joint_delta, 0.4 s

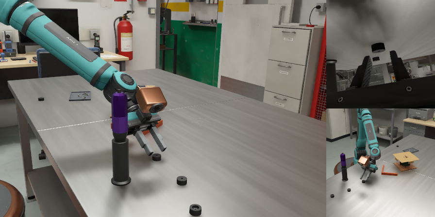R joints 37 12 114 -75 36 103, 600 -560 31, 12 -79 -60, 99 15 0, 36. Base. Camera 196 -1273 398, 49 82 -29, 86 -51 2

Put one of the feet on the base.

R496504513436505567500 B500500500
